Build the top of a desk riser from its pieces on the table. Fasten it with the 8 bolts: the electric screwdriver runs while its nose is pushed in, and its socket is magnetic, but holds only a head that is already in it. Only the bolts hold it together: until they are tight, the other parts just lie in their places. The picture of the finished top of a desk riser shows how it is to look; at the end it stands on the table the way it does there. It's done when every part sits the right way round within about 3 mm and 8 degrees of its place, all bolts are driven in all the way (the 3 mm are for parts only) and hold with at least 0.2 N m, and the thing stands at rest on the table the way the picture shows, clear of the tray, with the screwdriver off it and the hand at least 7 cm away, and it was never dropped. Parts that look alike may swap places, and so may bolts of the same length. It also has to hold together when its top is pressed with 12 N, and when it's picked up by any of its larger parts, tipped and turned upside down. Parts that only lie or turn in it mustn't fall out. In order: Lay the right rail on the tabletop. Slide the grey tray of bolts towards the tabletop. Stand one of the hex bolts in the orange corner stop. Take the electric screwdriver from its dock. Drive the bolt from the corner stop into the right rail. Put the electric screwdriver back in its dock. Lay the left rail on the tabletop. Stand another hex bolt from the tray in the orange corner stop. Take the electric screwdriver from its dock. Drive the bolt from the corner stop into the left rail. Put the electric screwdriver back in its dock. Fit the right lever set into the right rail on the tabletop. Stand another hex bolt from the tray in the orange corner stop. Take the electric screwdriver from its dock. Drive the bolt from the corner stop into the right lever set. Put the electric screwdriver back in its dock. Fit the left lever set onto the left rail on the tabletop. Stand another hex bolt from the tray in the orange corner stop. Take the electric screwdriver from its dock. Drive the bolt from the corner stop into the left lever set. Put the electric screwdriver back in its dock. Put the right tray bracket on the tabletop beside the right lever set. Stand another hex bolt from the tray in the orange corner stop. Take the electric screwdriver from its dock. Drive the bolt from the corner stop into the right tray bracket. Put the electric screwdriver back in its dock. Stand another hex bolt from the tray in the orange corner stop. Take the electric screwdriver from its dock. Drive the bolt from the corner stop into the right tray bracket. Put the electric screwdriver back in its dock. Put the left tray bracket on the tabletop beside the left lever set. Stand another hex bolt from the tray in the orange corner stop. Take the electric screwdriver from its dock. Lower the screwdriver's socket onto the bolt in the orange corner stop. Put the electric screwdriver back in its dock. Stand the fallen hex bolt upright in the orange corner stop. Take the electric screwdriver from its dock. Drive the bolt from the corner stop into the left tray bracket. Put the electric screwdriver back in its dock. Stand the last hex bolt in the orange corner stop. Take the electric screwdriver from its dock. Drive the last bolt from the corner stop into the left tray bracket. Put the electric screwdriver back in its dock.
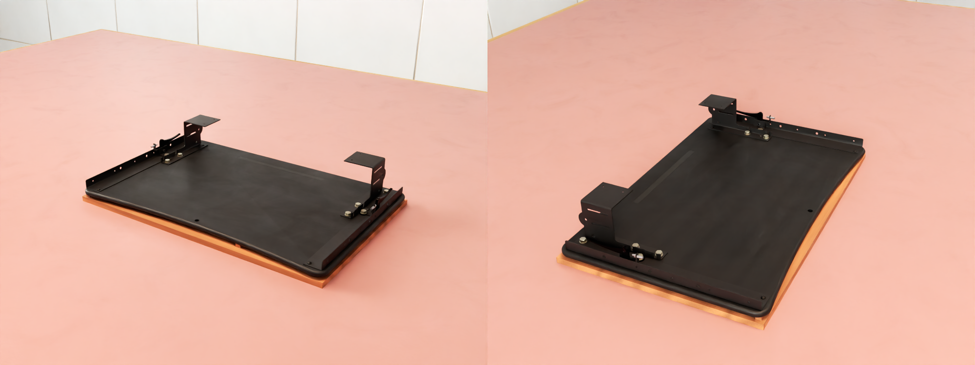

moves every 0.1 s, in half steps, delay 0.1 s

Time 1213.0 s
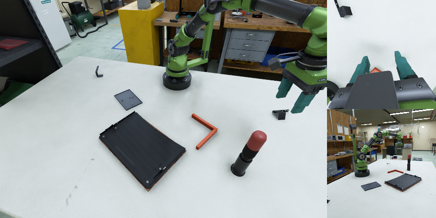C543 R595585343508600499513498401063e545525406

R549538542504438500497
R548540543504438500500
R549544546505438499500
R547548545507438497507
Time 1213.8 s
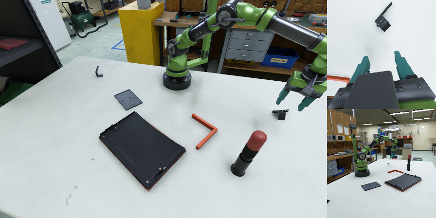C543 R617605362503599513589503454062e556535402

R547566538505442496500
R540560534505450496500
R530554528505462496500
R519546519504478498500
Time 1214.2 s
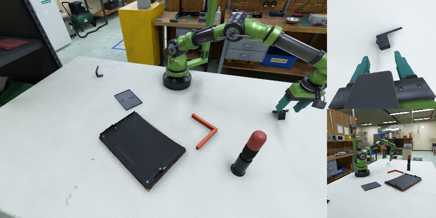C543 R627620370499598518600501496062e564546401

R508536510
R501522503500498500500
hold
hold
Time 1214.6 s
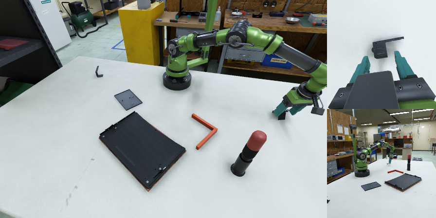C543 R630628373498598520600500507062e566551400

hold
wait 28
R500502500500500500494
R500508500
R500514500
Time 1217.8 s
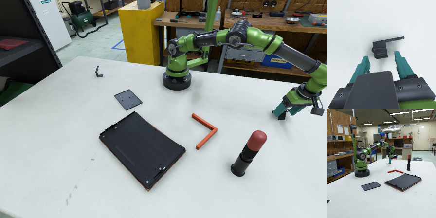C543 R630628373498598519600500507062e566551400

R500516500
R498516499
R498516499498502499494
R500514500
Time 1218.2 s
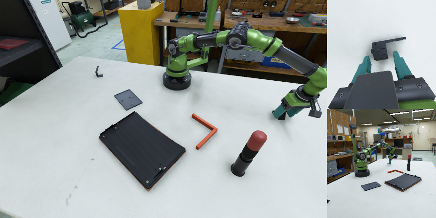C543 R630631373498598519600500507056e567552400

R502508501500500500494
hold
R500502500500500500494
hold
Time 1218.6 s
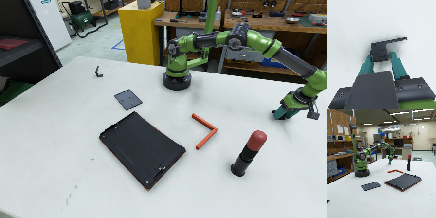C543 R630633373499598519600500506044e567553399

R500500500500500500494
hold
R500500500500500500494
hold
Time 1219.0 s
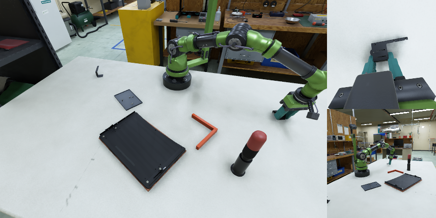C543 R630633373499598519600500506032e567553399

R500500500500500500494
R500498500
R500488500
R500472500
R500468500
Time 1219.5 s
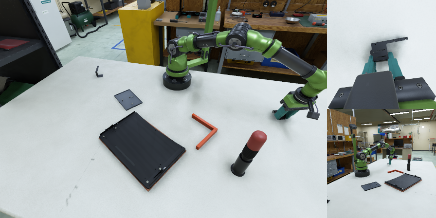C543 R630632373499598519600500506032e567552400

R500470500
R500482500
hold
R500498500
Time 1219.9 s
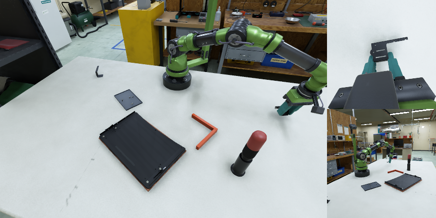C543 R630626373499598519600500506032e566550400

hold
hold
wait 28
R498496499
R491480495503508499500
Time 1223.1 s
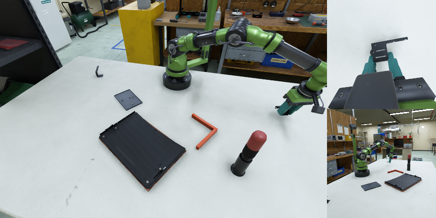C543 R630626373499598519600500506032e566549400

R481460489503518499500
R466444479503534502500
R452434471505546503500
R445428467507550504500
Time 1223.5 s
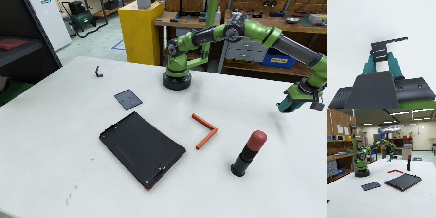C543 R625618370501598521600500492032e561544400

R441426466508552502500
R439426465508556502500
R440428464507556504500
R437434464510556503500
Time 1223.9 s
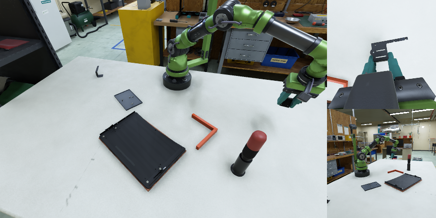C543 R613602363509597524588504453032e550533400

R433438464510558503500
R432444466510560503500
R432450466510560503500
R431458467512560503500
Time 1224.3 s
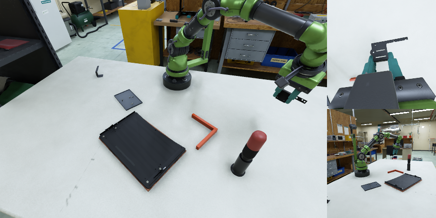C543 R598588355517595524558510419032e541526402

R428464468512560503500
R427470470512560503500
R426474471513560501500
R427476474515560502500
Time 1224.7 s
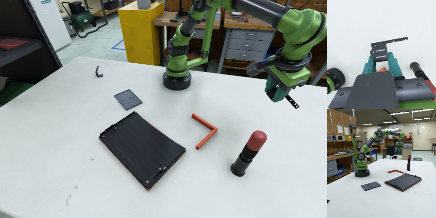C543 R582580348526594523516519403032e532521404

R426476476515558502500
R425480478516558500500
R424482479517558499500
R425486480517558499500
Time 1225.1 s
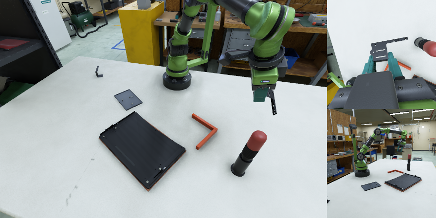C543 R566574342536591519471530409032e525518406

R425488480519558500500
R422488483519558500500
R421490484518558497500
R419494486519558495500
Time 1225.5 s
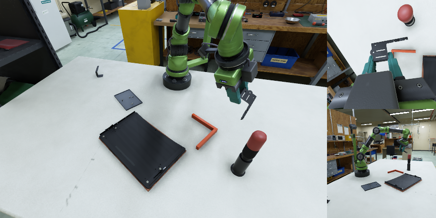C543 R549572338544589514436542436032e519517408

R418496488521558496500
R420496489521556496500
R422498490522556495500
R421500494523556493500
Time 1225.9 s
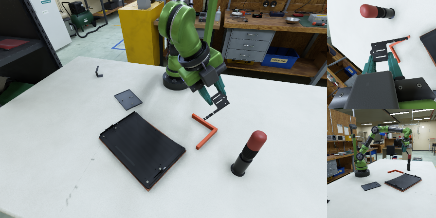C543 R531570335551586506417551477032e514516408

R422502497521556492500
R422508497521556492500e485502498
R421512499522556490500
R422514502523556488500
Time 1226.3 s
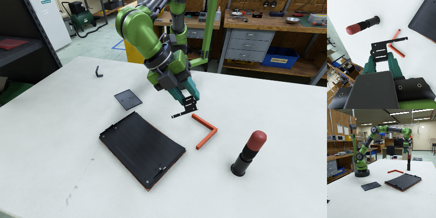C543 R513571334557582497420556522032e509517408

R420514505523556488500
R421516506523556486500
R422518509523554486500
R421522511524554484500
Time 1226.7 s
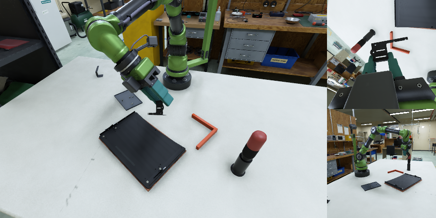C543 R496574335561578485445555563032e504518407

R420526512524554484500
R421534515523554481500
R422542516524552480500
R422552516522552479500
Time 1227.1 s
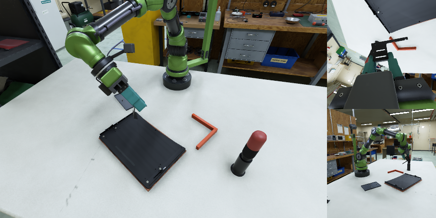C543 R478580337563573474483546587032e497521405

R422560516522552479500
R425564520522550479500
R429566520521548477500
R431570521518546478500e462546477
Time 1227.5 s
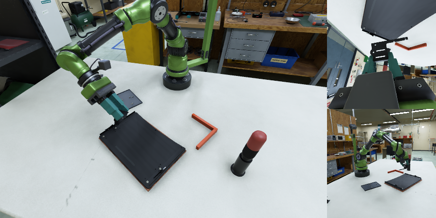C543 R461593341562568462526528592032e489528401

R435570519518544478500e469556470
R444564515516540482500
R453556511514532485500e477548479
R464548509512524488500
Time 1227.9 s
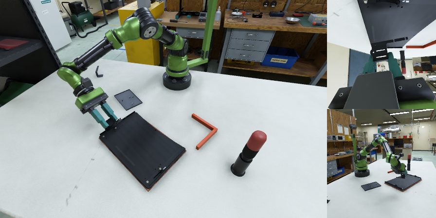C543 R447608345558564450558509581032e481539396

R476540504507516492500e489536484
R486534503502510497500e497532482
R495528501501504498500
R500516500
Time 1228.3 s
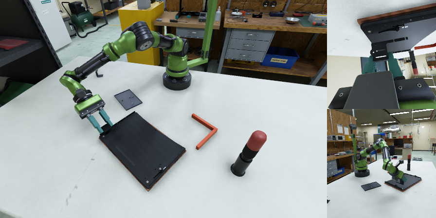C543 R441617347556563446569500572032e478548392

hold
hold
hold
hold
hold
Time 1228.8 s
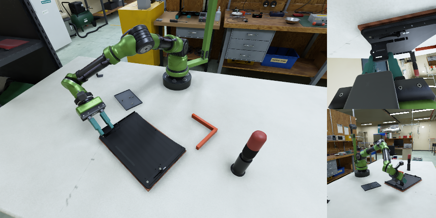C543 R441619347556563446569500572032e478549391

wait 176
R500504500506500506500
R500508500513500513500
R503508499515500514500
R503508499512500512500
R500506500508500507500
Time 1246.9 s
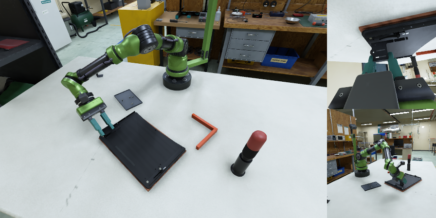C543 R441620347551571451569499572032e482549389

R500502500
hold
hold
Re495488509
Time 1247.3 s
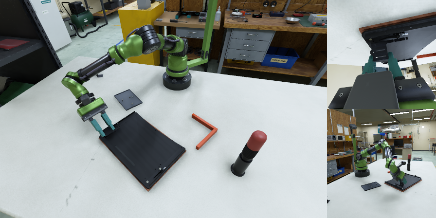C543 R441621347549574454569499572032e484549388

hold
hold
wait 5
R500500500502500501500
hold
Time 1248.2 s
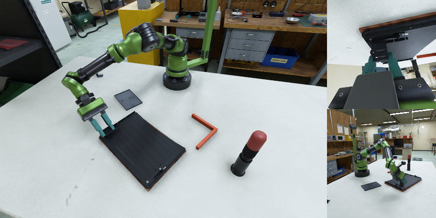C543 R441621347548574454570499572032e483547389

R500502500
R500504500
R500506500
R500506500
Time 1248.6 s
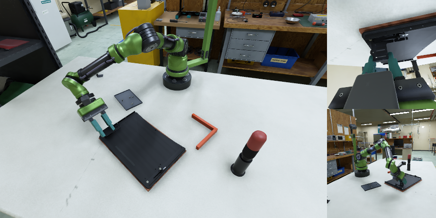C543 R441622347548575454570499572032e483548389

hold
hold
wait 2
Re489484514
hold
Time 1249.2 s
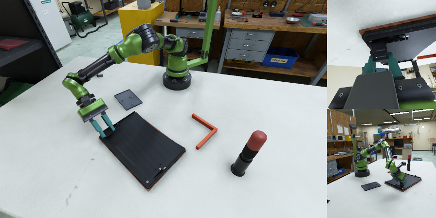C543 R441622347548575454570499572032e483548389

hold
R500502500
hold
hold
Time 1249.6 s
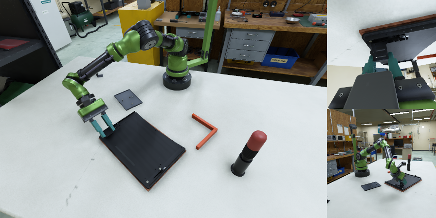C543 R441622347548575454570499572032e482546391

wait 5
R500500500500500500515
R500500500500500500507
hold
hold
hold
hold
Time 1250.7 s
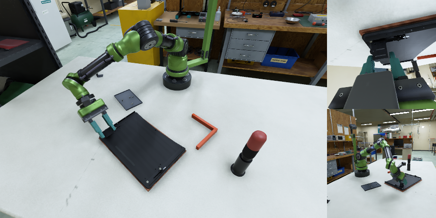C543 R441623347548575454570499572039e482546391

R500496500
R499490502
R496484502
R495482504
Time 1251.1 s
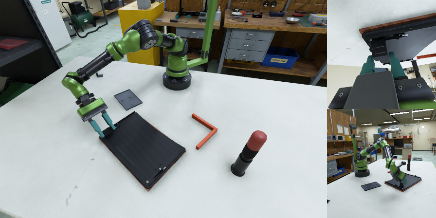C543 R441621347548575454569499572039e482546391

R496484502
hold
hold
hold
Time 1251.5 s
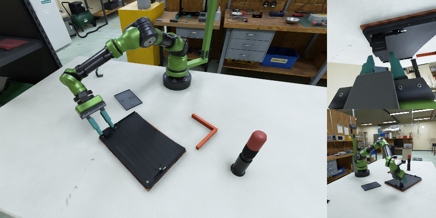C543 R440618347548575454570499572039e482544392

hold
Re483476525
hold
hold
hold
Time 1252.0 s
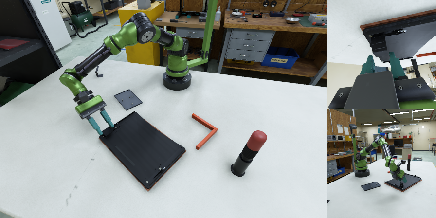C543 R440619347548575454570499572039e479541395

hold
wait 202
R499496502
R500480504499498502500e510492499
R502466513497492510503e522484499
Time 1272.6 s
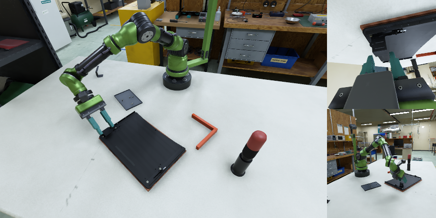C543 R440618347548575454569499572039e479541395

R503474530491476523503
R502486543486462534497
R502494550486456538500
R502500555486456538492
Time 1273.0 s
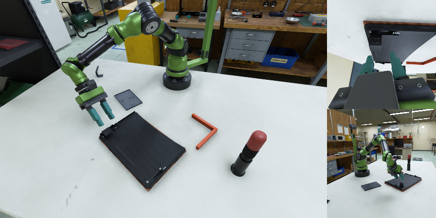C543 R441613355542580457552518584042e484535397

R500504554489454538500
R498504553491454539500
R498504553492452537500
R500506554494450534496
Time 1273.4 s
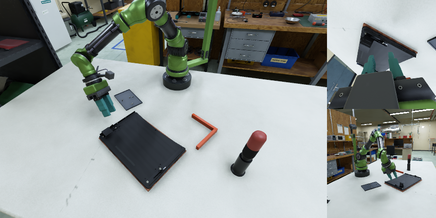C543 R441613367531587462512536593034e488526404

R499508556496450533500
R499508556497448531500
R500510554500448531500
R500512554501448529496
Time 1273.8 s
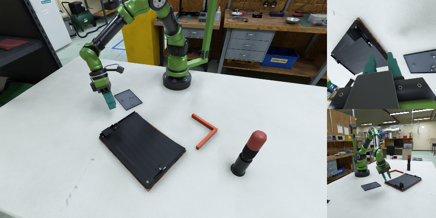C543 R440615379522593470467536587030e491520410

R500512554502446527500
R499512556506444525500
R499512556507444523500e510488515
R497512555508444521497
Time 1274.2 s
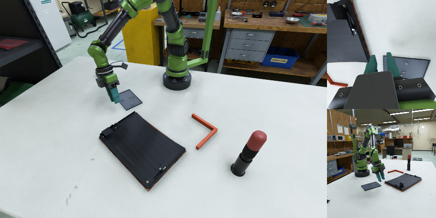C543 R440618391513597479428523565026e493515416

R497514555510442518500e506492509
R499516556510442515500e506498501
R501518557511442513500
R500520558513444513500
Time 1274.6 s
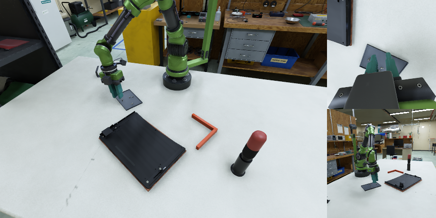C543 R440621403506599490405509528023e495514418

R500524554513448510500e499502497
R500528542511454509500e500508484
R501532526508472507500
R501530510503490502500
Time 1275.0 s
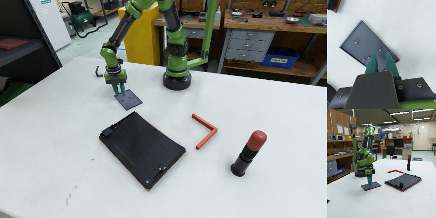C543 R440627414500600500400500492023e495514418

R501516503
R500504500
hold
hold
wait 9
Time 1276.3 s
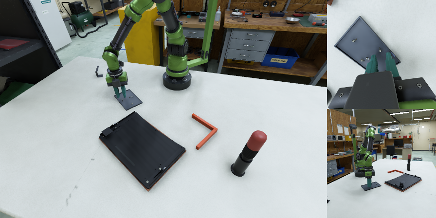C543 R440630415500600500400500490023e493515416

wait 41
R500504500500498500488
R501512498500492500500
R501516498500488500500
R499516497
R501514498
